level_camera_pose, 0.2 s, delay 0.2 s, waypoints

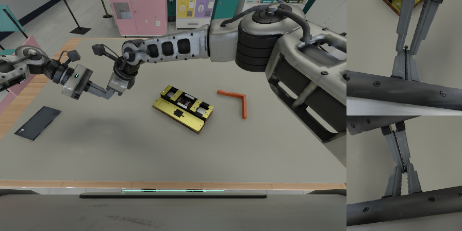R -239 348 330, -67 74 0, 0 0 100, 12. L -257 363 330, 71 71 0, 0 0 -100, 2. Base. Head 0 57. Camera 468, 0 84 55, 100 0 0
R440587333433574500500500600012 L436591333571571500500500400002 B500500500 E500500

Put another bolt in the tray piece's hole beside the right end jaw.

R440587332433574500500500600000 L436591333571571500501500400003 E500498
